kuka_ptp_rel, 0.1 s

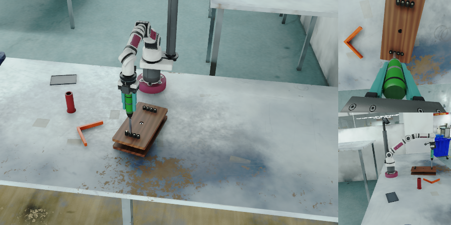R joints 3 48 47 -31 103 -25, 524 -23 230, 0 0 -100, 17 99 0, 33. Camera 1758 244 1191, -79 -6 -62, -11 99 4

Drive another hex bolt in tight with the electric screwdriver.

PTP_REL {A1 -0.06, A2 -0.16, A3 0.30, A4 0.09, A5 -0.20, A6 0.15}
GRIP(0.0)
